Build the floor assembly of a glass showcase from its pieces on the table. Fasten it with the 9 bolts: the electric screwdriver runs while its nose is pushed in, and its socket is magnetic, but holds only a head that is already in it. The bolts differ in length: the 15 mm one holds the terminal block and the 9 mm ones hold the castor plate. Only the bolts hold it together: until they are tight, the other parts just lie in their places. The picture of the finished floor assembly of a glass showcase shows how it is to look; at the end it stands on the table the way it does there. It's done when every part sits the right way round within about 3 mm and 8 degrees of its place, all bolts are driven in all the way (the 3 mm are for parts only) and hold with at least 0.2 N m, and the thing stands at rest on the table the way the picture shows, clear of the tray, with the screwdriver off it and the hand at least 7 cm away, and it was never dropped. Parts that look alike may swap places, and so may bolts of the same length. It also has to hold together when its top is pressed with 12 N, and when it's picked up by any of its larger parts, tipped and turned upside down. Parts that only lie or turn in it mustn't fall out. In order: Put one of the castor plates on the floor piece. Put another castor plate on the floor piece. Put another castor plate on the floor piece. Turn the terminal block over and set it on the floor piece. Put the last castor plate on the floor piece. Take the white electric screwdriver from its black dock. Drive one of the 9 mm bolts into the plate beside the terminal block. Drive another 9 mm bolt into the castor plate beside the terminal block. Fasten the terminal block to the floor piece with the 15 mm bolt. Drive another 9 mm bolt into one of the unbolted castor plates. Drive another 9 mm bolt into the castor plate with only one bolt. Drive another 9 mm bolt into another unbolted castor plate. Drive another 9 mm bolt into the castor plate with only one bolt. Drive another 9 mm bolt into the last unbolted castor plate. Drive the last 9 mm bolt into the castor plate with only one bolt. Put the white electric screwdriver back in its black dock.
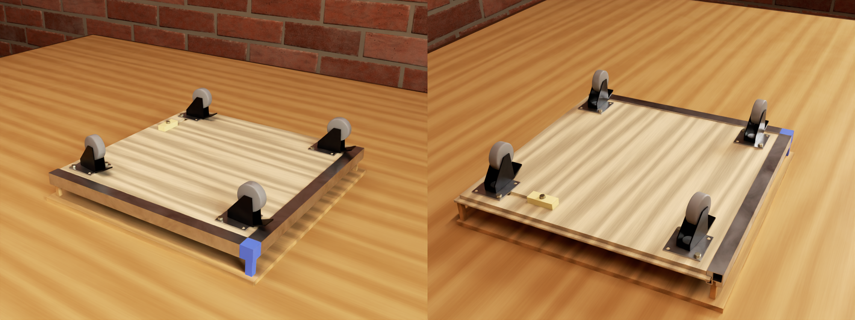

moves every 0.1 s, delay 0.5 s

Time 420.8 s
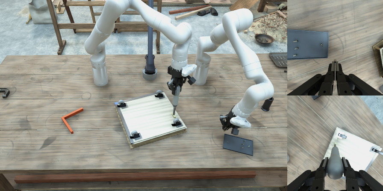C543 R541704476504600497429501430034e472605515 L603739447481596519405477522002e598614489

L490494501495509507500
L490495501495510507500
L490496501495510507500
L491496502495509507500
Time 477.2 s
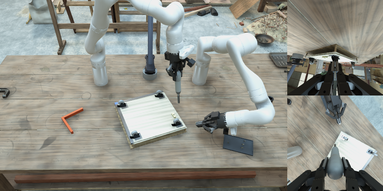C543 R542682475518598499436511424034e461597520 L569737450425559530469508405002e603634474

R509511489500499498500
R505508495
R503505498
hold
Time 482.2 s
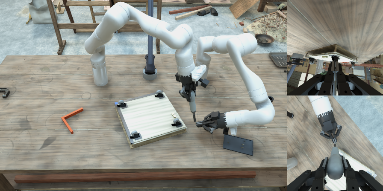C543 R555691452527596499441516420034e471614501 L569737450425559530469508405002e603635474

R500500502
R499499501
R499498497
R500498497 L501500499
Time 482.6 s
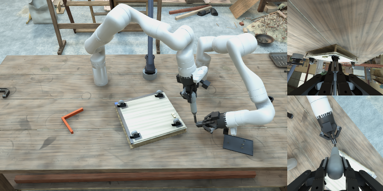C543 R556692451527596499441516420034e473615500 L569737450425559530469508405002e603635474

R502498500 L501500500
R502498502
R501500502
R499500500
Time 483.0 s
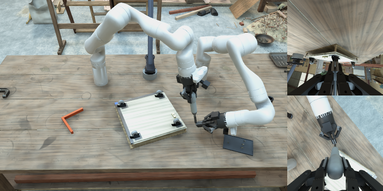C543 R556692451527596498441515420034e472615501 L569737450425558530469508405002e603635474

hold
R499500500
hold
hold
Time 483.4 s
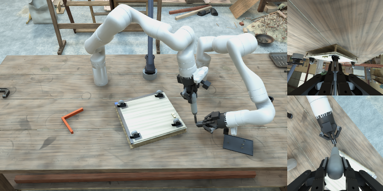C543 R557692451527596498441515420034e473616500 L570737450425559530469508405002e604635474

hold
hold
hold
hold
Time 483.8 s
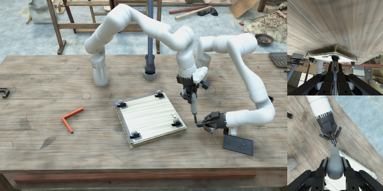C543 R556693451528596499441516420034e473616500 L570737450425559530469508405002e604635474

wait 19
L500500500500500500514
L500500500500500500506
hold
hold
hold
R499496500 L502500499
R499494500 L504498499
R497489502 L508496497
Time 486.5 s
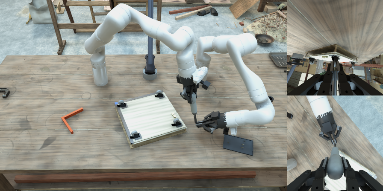C543 R556693451527596499441516420034e473615500 L569737450425559530469508405013e603635474

R495485505 L512493496499501499500
R491482515499501501500 L515492495497503498500
R487483526500502503500 L516491495494506497500
R485486539500502504500 L516492495491509496500
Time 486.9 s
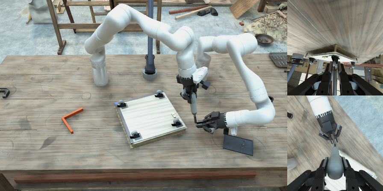C543 R556692451527596499442516420034e473616500 L570737449425559530469508405012e604635474

R482489545500502504500 L516494496489511495497
R480492550500503505500 L515495496488512494506
R479495551501503505500 L515496496488513493500
R480497551501503505500 L515497496488514493500
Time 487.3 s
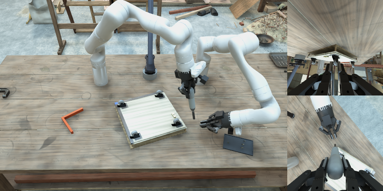C543 R553687455526596498440515421034e471612503 L575734448427561530466506406012e605634475

R479500550501503505500 L515499497489515493500
R480504550501503505500 L515501497489515493500
R480507551500503505500 L515501496489515494500
R479510550500503506500 L515503496490515493500
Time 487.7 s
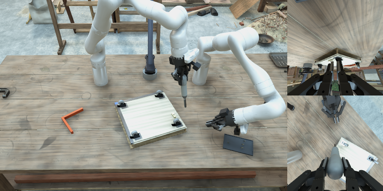C543 R546683474520598497437511423034e464601516 L581731446436571530452494412008e604630477

R480511550500502505500 L514505497491516493500
R481514546501502505500 L514505497492516493500
R484516540501502504500 L517508497492516493500e488497501
R488517528500502503500 L516509496493517493500
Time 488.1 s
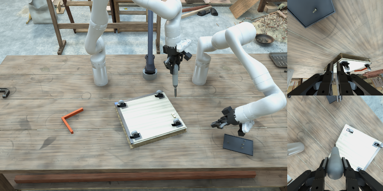C543 R538684495514599497433507427034e458592529 L588731444450581530434486426008e601625480

R493517516500501502500 L515510496493517493500
R497517506 L516512496494517493500
R500518500 L515513497494517493500
R501514498 L514515497495517493500
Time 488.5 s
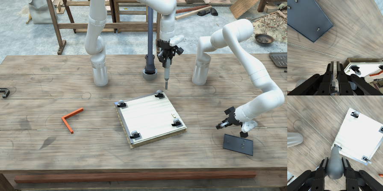C543 R530690516507600497430503429034e453588539 L594733443464589529418484445008e598622482

R501509497 L515516496496517493500
L513516496496516493500
R500501499 L511515497497513494500
L508513498498509496500
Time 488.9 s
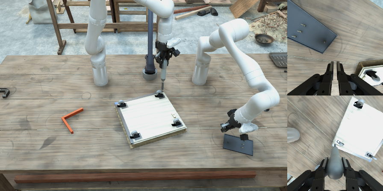C543 R527698522504600497429501430034e453588541 L601738441479594527406488469008e594622482

L505511499499506497500
L502508500
L500505500
hold
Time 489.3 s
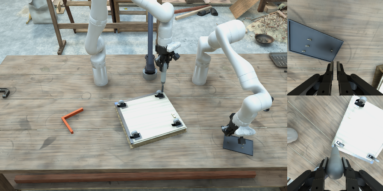C543 R527701521504600497429501430034e455589540 L607744440494597524400496492008e590623481

hold
hold
hold
hold
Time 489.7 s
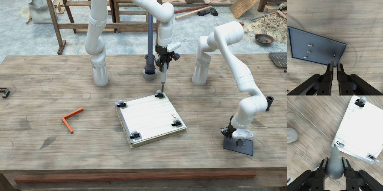C543 R527702521504600497429501430034e455589540 L608748439499597523400499500008e589624480

hold
hold
hold
hold
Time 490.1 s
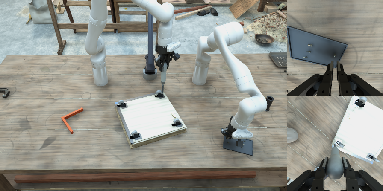C543 R527702521504600497429501430034e455589540 L608749440499597523400499499008e588625480

hold
hold
hold
hold
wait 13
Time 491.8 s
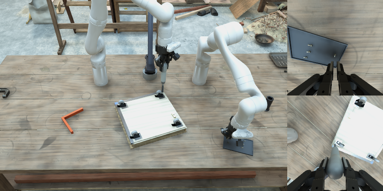C543 R527702521504600497429501430034e455589540 L608749440499597523400499499008e588625480

hold
hold
hold
hold
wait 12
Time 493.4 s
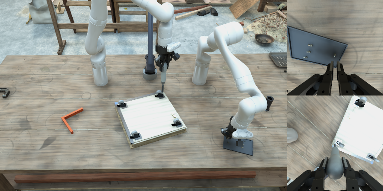C543 R527702521504600497429501430034e455589540 L608749440499597523400499499008e588625480

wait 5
R501501499 L500502500
R501502498 L500504500
R500503498 L500507500
R500502499 L500508500
L501510501
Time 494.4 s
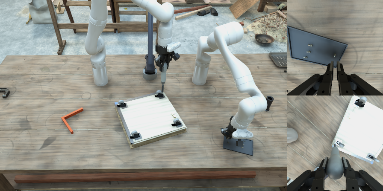C543 R527702521504600497429501430034e455589540 L608749440499597523400499499008e588625480

L501509501
R501500501 L500508501
L499505499
L500504500
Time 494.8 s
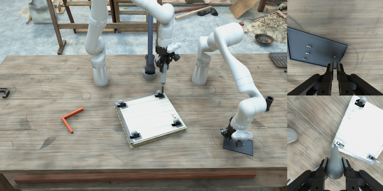C543 R527703520504600497429501430034e455589539 L608751439499597523400499499008e589625479

R499499501
R498499500 L500501500
hold
R499499498
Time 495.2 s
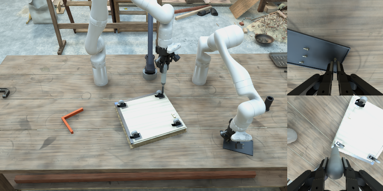C543 R528703520504600497429501430034e455589539 L609754440499597523400499499008e589627478

R500499498
R501499499
R502499500
hold
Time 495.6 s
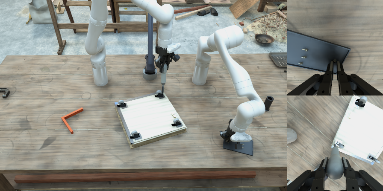C543 R527703520505600497429501430034e455589539 L609755440499597523400499499008e589628478

R500500501
hold
R500500501
R500500500
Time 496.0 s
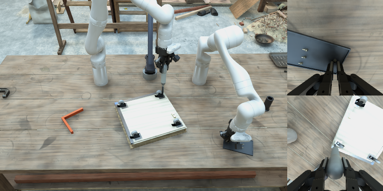C543 R527703520504600497429501430034e455589539 L609755440499597523400499499008e589628478

hold
hold
hold
hold
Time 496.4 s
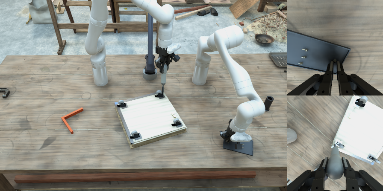C543 R528703520504600497429501430034e456589539 L609755440499597523400499499008e589628478

hold
hold
hold
hold
hold
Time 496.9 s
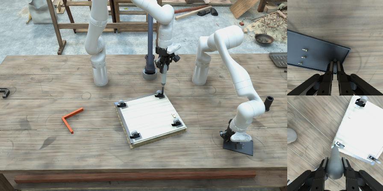C543 R528704520504600497429501430034e456589539 L609755440499597523400499499008e589628478

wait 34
R500501500
R500503500
R500505500
R500506500
R500508500
R500509500
hold
L500501500500500500495
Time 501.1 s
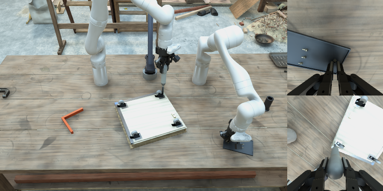C543 R528704520504600497429501430034e456589539 L609755440499597523400499499008e589628478

R499507500
hold
L500498500
L500497500
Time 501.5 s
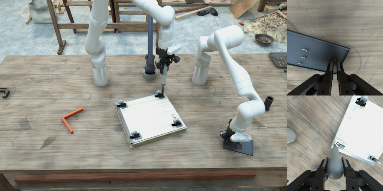C543 R528705520504600497429501430034e457590538 L609755440499597523400499499008e589628478

L500497500
L500493500
L499486500500501501500
L497480500499504503500
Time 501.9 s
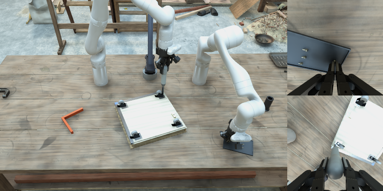C543 R528705520504600497429501430034e457590538 L609755440499597523400499499001e589628478

L494480501499507506500
L491482504498510508500
L487483503497512511500
L486484504496514512500
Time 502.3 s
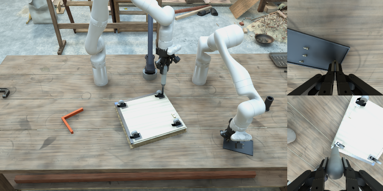C543 R528705520504600497429501430034e457590538 L608753440499597524400499500002e589627478

L485486505496515513500
L485486504495515513500
L486488504495514512500
L486489504494514512500
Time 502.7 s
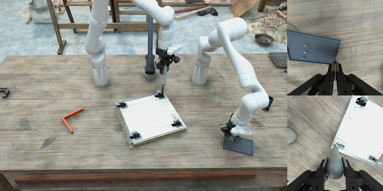C543 R528705520504600497429501430034e457590538 L605745441493597521401491511002e592621482

L485490504494514512500
L485491504493514512500
L486492504492514512500e514494509
L486494505492514512500
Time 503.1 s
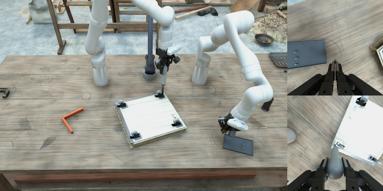C543 R528706520504600497429501430034e457590538 L599739443480596518409475533002e599615488

L486494504492514511500
L486495504491514511500
L486496504490513511500
L486498504490512511500
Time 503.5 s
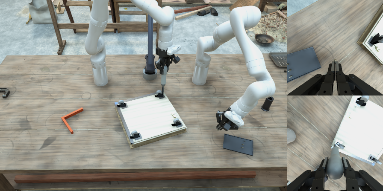C543 R528706520504600497429501430034e457590538 L593735444468594515423465554002e606612492

L486499504489513510500
L486500505489513510500
L486501505489512510500
L486502504488512510500
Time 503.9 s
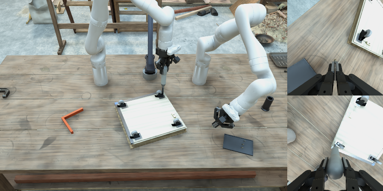C543 R528706520504600497429501430034e457590538 L588732446456589511442462572002e612610496

L486503504487512510500
L485504504487511510500
L486505504487510510500
R500502500 L486506504487510509500
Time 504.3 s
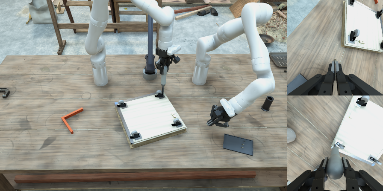C543 R528706520504600497429501430034e457590538 L582732449445583507463468587002e620610498

R500498500 L488506504487510508500
R499493500 L489506504488508507500
R499490501 L493505502491505505500
R499484501 L495503502495503503500
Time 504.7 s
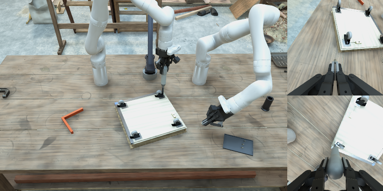C543 R528706520504600497429501430034e457590538 L576733450435576503482480596002e629613500

R500480502
R500481502
R500483502
R499488501
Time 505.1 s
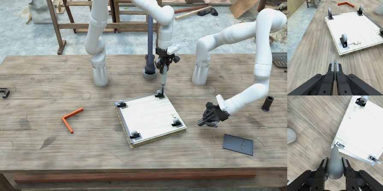C543 R527705520505600497429501430034e456589538 L571736452427568499496497600002e639619500

R500493501
hold
hold
hold
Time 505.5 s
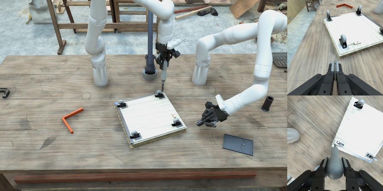C543 R527697521504600497429501430034e453588540 L570737452426567499498500600002e642621500

hold
hold
hold
hold
hold
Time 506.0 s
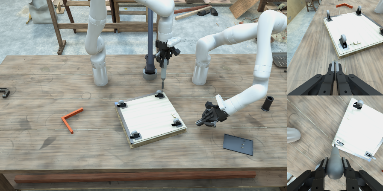C543 R527695521504600497429501430034e453588541 L570737452426567499498499600002e642621500

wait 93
R500498497
R501495493500500499500
R504492484500500497500
R507487473500500494500
R508485462499500492500
R508485457499500491500
R509487456500499491500
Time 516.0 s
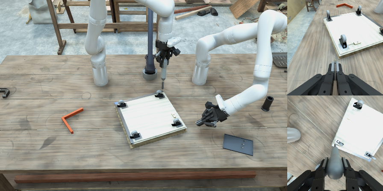C543 R527695521504600497429501430034e453588541 L570737452426567499498499600002e642621500

R510489454500499490500
R510492454499499490500
R510494455499500490500
R510498455499500490500
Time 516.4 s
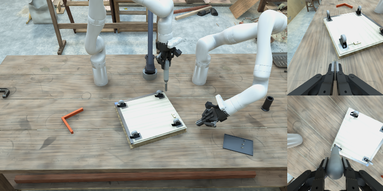C543 R530691510512599496429506430034e450588539 L570737452426567499498499600002e642621500

R511502454499499490500
R512505454499499490500
R512507454499500490500
R511509457499500491500
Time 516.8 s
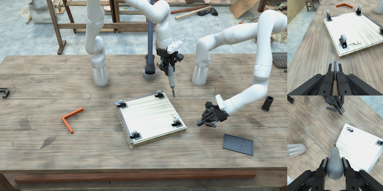C543 R534686491525597496431515429034e448589533 L570737452426567499498500600002e641621500

R510512464499500492500
R510512474499499494500
R508511484499500496500
R506509492
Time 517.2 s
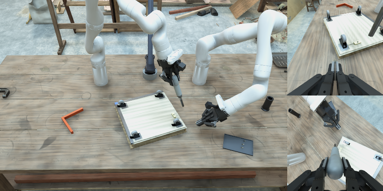C543 R538687472538592495435523428034e448592523 L570737452426567499498500600002e641621500

R504506498500500499500
R502503500
R501500501500500499500
hold
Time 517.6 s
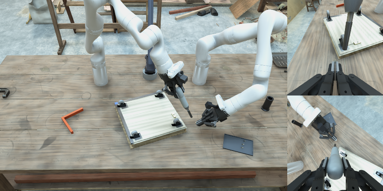C543 R542692457548588494438529427034e448597512 L570737452426567499498500600002e641621500

hold
hold
hold
hold
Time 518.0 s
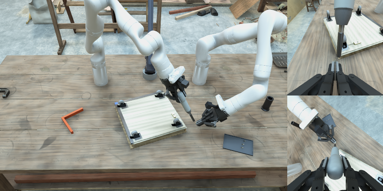C543 R544695455549587494438530427034e449599509 L570737452426567499498499600002e642621500

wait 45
R501499499
R503500497
R504501495
R504501495
R503500496
R502500499
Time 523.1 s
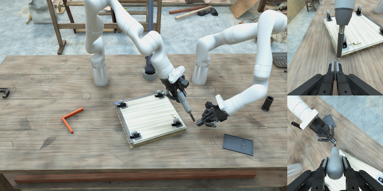C543 R544695455549587494438530427034e449599509 L570737452426567499498499600002e642621500

R501501500
R500500502
R500500501 L500499500
R500500498
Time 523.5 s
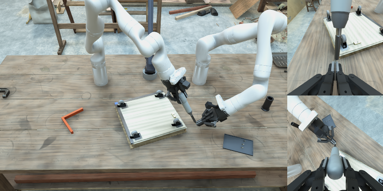C543 R546695453549587494438530427034e450600508 L570737452426567499498499600002e641621500

R501499497
R502499500
R502499502
R501500501
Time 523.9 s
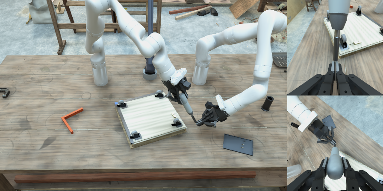C543 R546696453549587494438530427034e451600507 L570737452426567499498499600002e642621500

R499501500
hold
hold
hold
